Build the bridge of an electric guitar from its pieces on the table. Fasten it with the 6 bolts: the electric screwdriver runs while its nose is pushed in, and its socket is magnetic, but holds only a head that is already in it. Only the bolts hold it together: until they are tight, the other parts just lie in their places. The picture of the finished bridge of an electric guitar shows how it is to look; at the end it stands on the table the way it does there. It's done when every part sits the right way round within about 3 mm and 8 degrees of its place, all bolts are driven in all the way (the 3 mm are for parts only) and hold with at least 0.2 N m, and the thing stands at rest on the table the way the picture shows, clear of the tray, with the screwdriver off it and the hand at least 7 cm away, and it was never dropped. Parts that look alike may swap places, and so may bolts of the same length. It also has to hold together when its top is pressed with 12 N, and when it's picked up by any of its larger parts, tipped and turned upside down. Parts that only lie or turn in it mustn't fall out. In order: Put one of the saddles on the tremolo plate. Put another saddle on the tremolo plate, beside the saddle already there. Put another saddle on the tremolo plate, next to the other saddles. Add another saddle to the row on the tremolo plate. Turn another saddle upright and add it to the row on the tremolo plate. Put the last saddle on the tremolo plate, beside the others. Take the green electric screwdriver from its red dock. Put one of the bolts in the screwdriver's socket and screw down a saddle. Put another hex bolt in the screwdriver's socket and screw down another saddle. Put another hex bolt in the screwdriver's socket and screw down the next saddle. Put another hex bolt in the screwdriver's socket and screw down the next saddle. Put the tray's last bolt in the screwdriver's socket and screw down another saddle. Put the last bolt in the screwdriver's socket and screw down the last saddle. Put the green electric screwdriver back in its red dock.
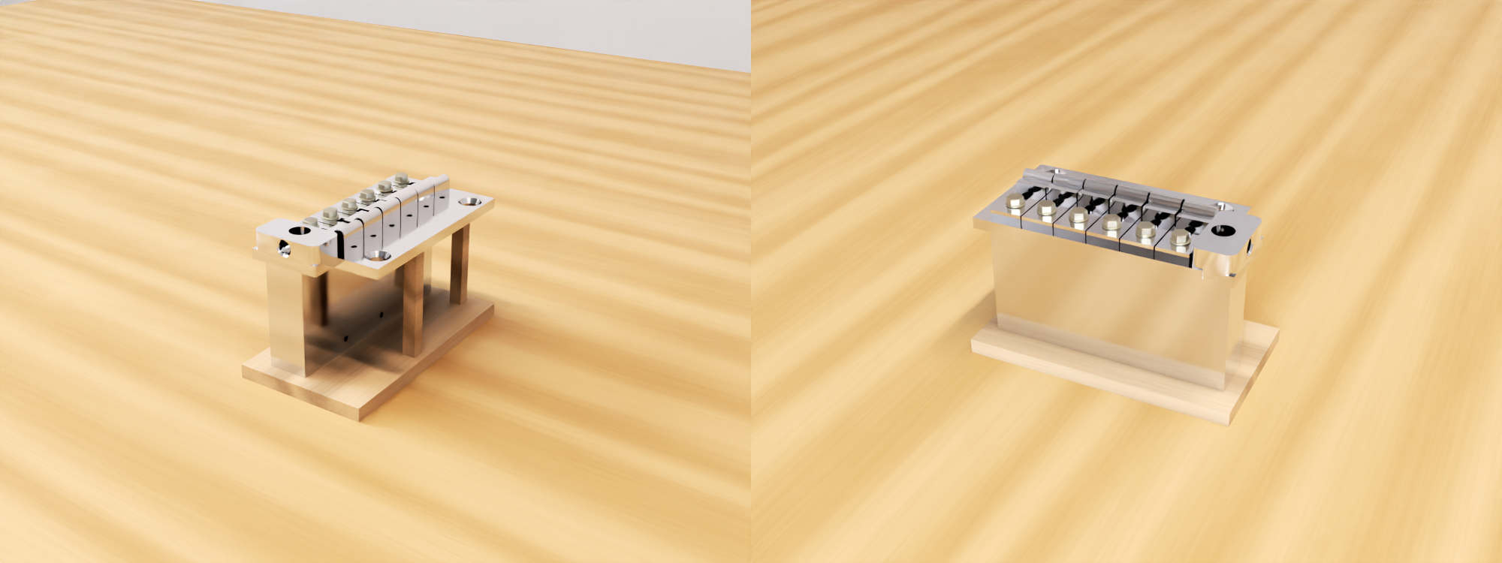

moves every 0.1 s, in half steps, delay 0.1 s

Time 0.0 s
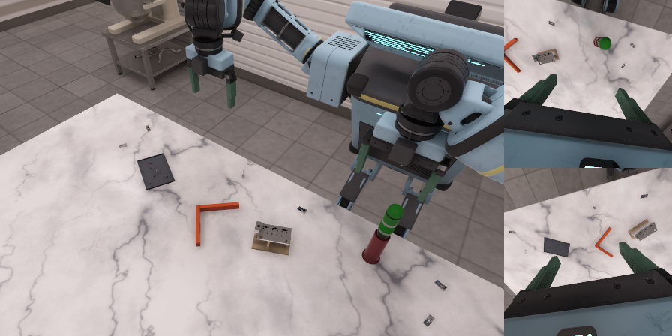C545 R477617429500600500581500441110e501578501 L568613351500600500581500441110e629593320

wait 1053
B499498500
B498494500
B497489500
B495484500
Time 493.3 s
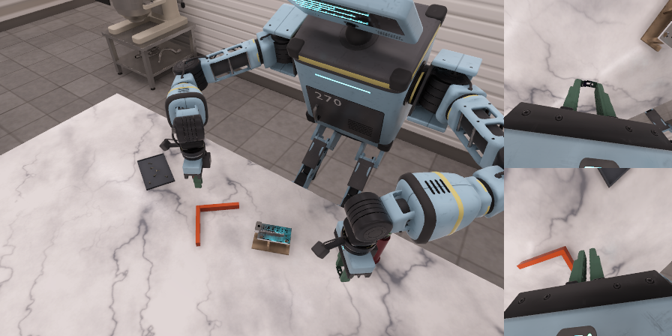C545 R460686416500600500502500600008e451636493 L554676339500600500494500600027e629609354

R416512556501494502500 L433502576501520502500
R420514553500494500500 L440508581500520500500
R420512553500494500500 L441512582500518500500
R421514555500494500500 L443516578500516500500e437502515
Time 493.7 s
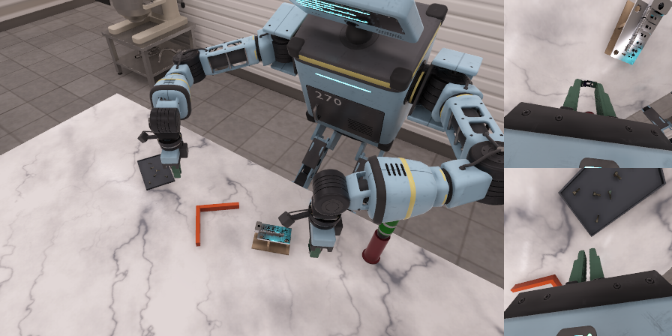C545 R441689429500600500496500600008e449634505 L540676355500600500509500600027e616609355

R431516549500494500500e495496535 L451520563500514500500
R445518540 L464520548500510500500
R465514524500498503500 L479516525
R485520513 L492514509501502502500
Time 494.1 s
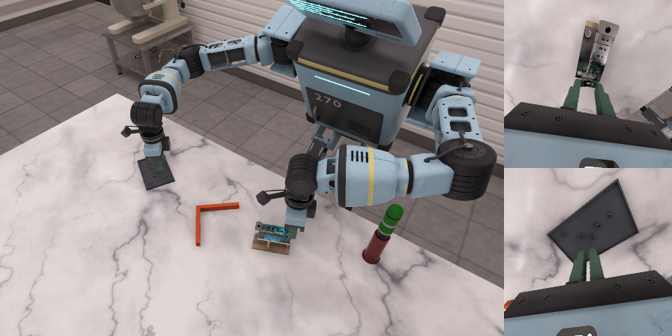C545 R426692439500600500492500600008e449633513 L529680369500600500519500598027e604610359

R495514504 L498508501
R498508501500500500500
hold
hold
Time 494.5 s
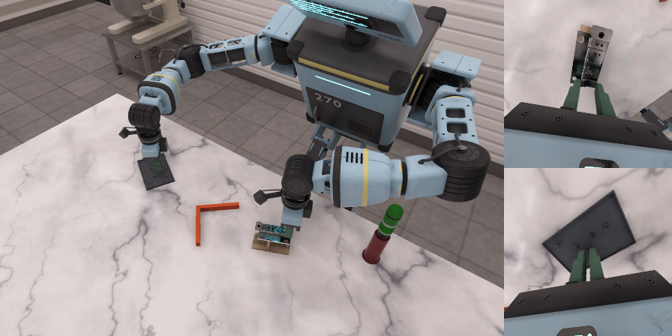C545 R424695441500600500492500600008e449634514 L528682371499600501520499598027e603612359

R502500499
hold
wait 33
L503502500
L502504499
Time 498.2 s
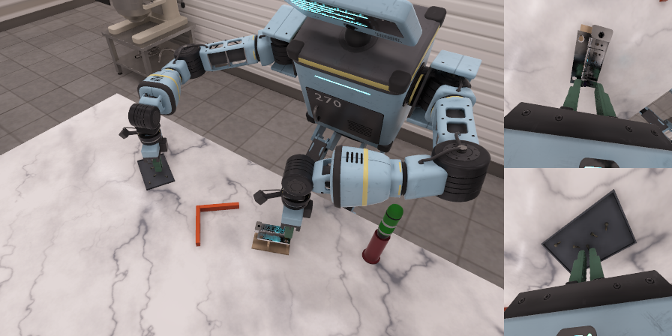C545 R424695441500600500492500600008e449634514 L528682371499600501520499598027e603612359

L502506499
L502508499
L502508499
L499506498
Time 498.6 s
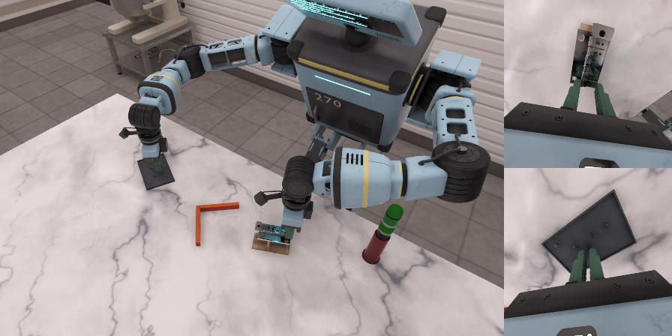C545 R424695441500600500492500600008e449634514 L529684370499600501520499598027e603612359

hold
L498502501
L498504501
hold
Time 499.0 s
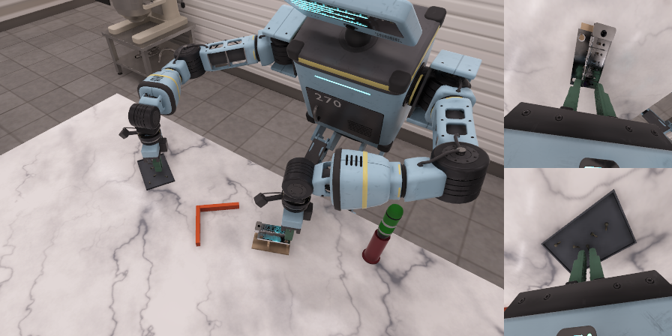C545 R424695441500600500492500600008e449634514 L528684370499600501520499598027e603613359

L500502500
L500502500
hold
L500500500
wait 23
L500500500500500500515
L500500500500500500508
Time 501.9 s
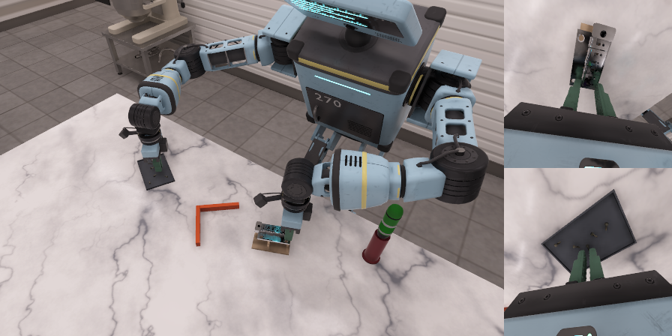C545 R424695441500600500492500600008e449634514 L528685370499600501520499598028e603613359

hold
hold
L500498500
L500494500
L502490499
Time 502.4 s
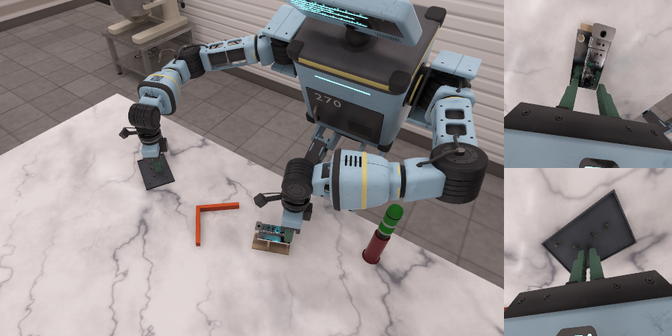C545 R424695441500600500492500600008e449634514 L528685370499600501520499598035e603613359

L502488499
L500488500
L500490500
hold
